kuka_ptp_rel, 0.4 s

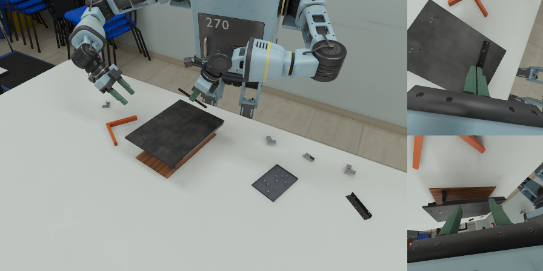R joints 58 69 -60 97 -64 71 99, 399 -313 157, -10 66 -74, -99 -9 6, 56. L joints 92 23 -91 107 -94 60 -8, 385 -46 212, -6 -48 -87, -100 1 7, 1. Torso joints 492. Base. Camera 1220 262 826, -71 -22 -67, -32 95 3

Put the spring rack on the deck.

R: PTP_REL {A1 -1.17, A2 9.60, A3 -2.48, A4 10.79, A5 -19.34, A6 -1.41, A7 -3.98}
L: PTP_REL {A1 5.26, A2 -13.69, A3 -9.51, A4 3.18, A5 -5.53, A6 14.96, A7 4.60}
L: GRIP(0.0)
